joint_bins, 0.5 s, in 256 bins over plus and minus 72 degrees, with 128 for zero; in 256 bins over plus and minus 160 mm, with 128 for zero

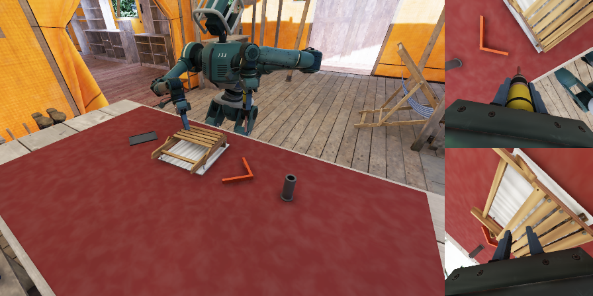R joints 65 8 -64 89 -119 81 103, 488 97 128, 20 43 -88, -50 -73 -47, 30. L joints 132 75 -114 114 -74 101 -7, 369 355 257, 0 0 -100, -71 -70 0, 34. Torso joints 329. Base. Camera 1087 734 598, -67 -48 -57, -57 82 -2

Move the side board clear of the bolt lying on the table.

147 105 104 111 122 142 94 70 128 128 128 128 128 128 128 0 128 128 128 128
